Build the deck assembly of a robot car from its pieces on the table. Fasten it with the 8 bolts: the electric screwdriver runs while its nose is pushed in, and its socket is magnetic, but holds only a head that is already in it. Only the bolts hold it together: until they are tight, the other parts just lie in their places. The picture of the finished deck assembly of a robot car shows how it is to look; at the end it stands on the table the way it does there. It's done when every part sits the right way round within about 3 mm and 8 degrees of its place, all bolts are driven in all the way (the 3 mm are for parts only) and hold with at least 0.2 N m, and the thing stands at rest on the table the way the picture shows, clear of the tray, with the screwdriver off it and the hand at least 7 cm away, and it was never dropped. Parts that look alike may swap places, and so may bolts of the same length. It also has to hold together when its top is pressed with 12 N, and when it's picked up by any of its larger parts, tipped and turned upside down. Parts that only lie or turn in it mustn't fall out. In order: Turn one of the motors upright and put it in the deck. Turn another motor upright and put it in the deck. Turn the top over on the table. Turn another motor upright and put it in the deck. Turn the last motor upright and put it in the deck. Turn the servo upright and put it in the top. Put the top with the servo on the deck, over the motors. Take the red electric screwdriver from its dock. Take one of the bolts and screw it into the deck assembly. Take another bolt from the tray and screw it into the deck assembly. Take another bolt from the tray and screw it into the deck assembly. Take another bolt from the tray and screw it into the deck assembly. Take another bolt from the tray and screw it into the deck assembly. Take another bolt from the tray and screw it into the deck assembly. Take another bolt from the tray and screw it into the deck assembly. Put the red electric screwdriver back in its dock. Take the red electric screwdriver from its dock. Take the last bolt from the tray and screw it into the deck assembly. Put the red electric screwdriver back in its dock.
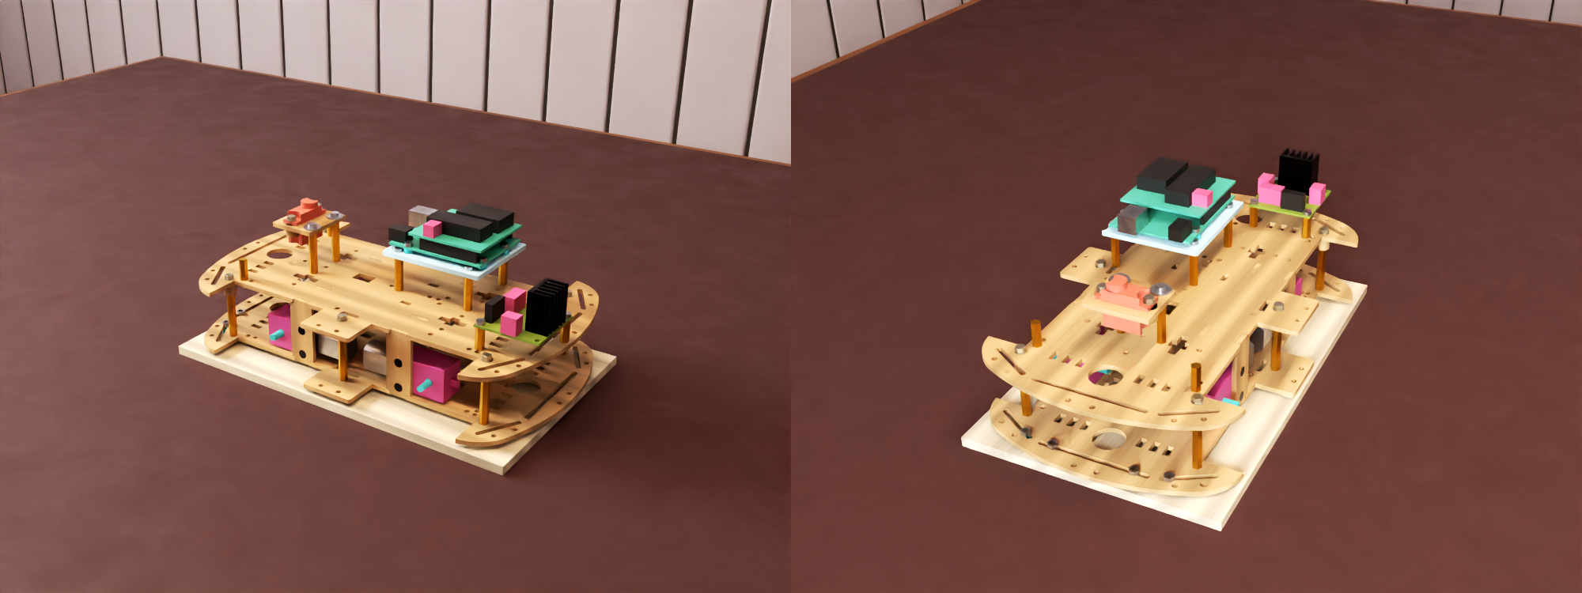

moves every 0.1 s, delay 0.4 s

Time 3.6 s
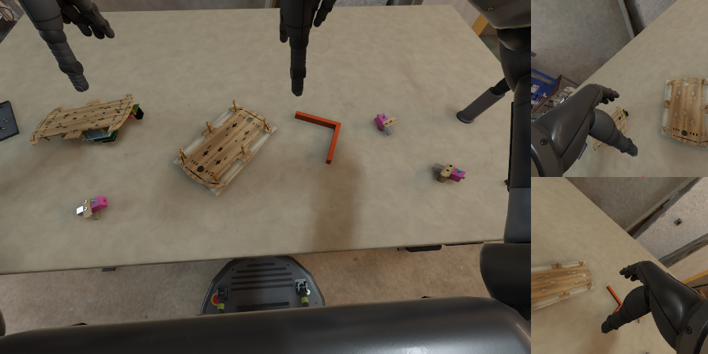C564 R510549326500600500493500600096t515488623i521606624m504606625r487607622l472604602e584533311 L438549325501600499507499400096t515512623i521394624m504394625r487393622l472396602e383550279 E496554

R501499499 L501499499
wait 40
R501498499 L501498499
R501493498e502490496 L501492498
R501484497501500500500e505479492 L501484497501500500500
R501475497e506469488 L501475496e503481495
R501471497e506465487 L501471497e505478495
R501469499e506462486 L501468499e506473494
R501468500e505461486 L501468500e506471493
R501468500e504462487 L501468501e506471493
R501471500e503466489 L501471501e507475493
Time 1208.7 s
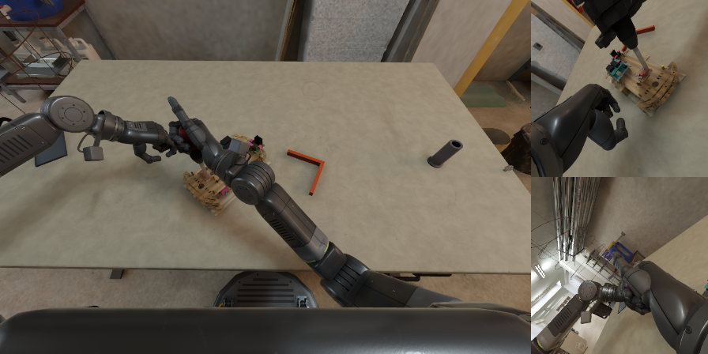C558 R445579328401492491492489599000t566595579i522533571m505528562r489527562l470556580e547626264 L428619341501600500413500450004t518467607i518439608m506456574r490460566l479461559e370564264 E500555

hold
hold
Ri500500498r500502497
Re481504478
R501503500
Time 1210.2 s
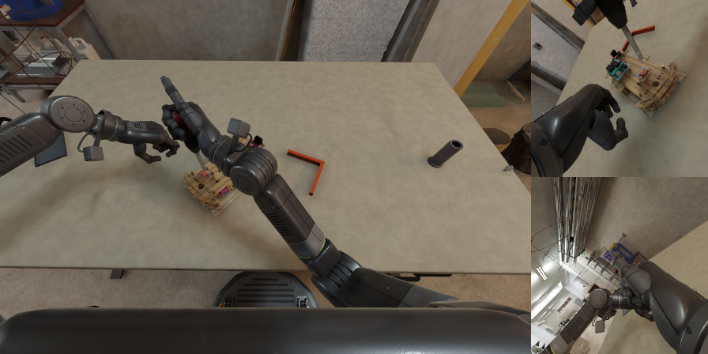C558 R445568328401491491492490599000t566595579i521533571m505528562r489527562l470556580e542624265 L428619341501600500413500450004t518467607i518439608m506456574r490460566l479461559e370564264 E500555

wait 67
R502499500 L501498499500499501500
R513499502500502500500e512501504 L498489497500493501500
R526498505500504500500e527501507 L495477493500485500500
R540498507500506500500e536502506 L492466490500477500500
R548497508501507499500 L490459488500473500500
R552498511500508499500 L488457488500470500500
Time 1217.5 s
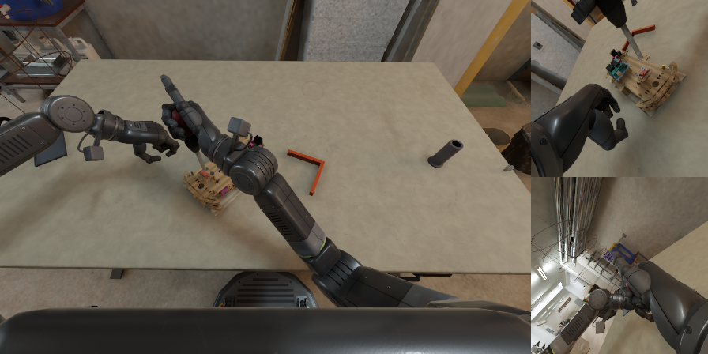C558 R446568328401491491492490599000t566595579i521533571m505528562r489527562l469556580e542624265 L428618341500600499414500449004t518467607i518439608m506456574r490460566l479461559e370564264 E500555

R553497512500508500500 L488456488500469500500
R554498511500508500500 L489457489500470500500
R554498510501508500500 L489459489499471500500
R555499510500508500500 L491465490499475500500
R554498511500508500500 L493473493499482500500
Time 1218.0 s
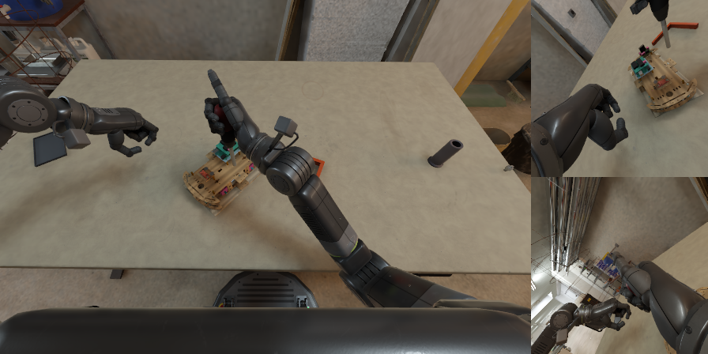C558 R467568333400491503504490599000t566595579i521533571m505528562r489527562l469556580e558626266 L423600336500600500444500417004t518467607i518439608m506456574r490460566l479461559e366555254 E500555

R553498511500508500500 L496484497500490500500
R553499511500509499500 L499493499
R552501511500509499500
R552500511500508500500
R552500511500508500500
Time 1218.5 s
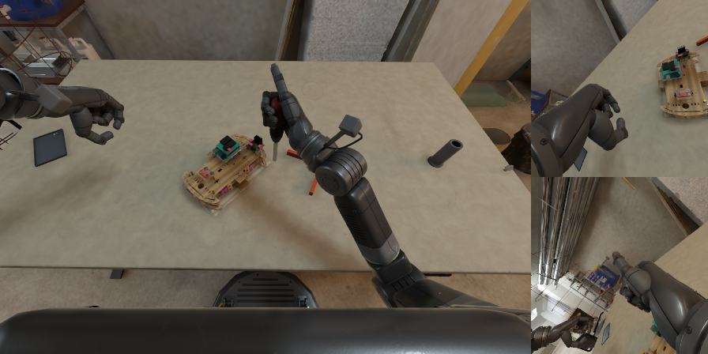C558 R495567339402490517518490598000t566595579i521533571m505528562r489527562l469556580e575625260 L418583331501600500482500402004t518467607i518439608m506456574r490460566l479461559e364550248 E500555

R552499511500508500500
R552498511500508500500
R553498511500508500500
R553498511500509500500
R553499511500509500500
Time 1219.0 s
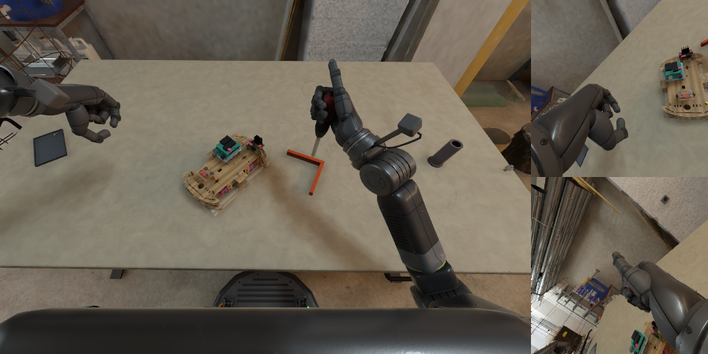C558 R521568345405491531532490594000t566595579i521533571m505528562r489527562l470556580e591622253 L417582331501600500483500401004t518467607i518439608m506456574r490460566l479461559e364550248 E500555

R553499511500509499500e527481486
R552499511500508499500
R552499511500508500500
R552498512500508500500
R553498512500509500500
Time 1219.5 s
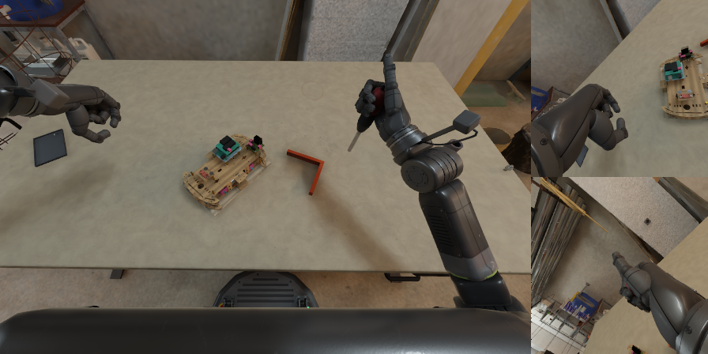C558 R548567352411490545545490588000t566595579i521533571m505528562r489527562l469556580e605615246 L417582331501600500483500401004t518467607i518439608m506456574r490460566l479461559e364550248 E500555

R553498511500509500500
R552499510500509500500
R551498510500508499500
R551499510500508499500
R551499509499508500500
